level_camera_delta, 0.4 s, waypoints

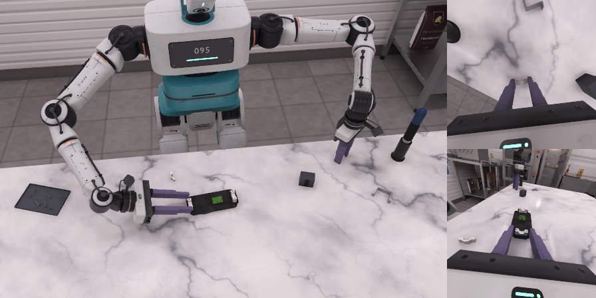R -113 1031 670, 91 35 20, 22 0 -98, 44. L 424 1048 877, 0 100 0, -68 0 -74, 34. Base. Camera 1821, 0 76 66, 100 0 0

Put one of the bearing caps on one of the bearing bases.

R500487499501500500500 L498487499500500500490 B500500500
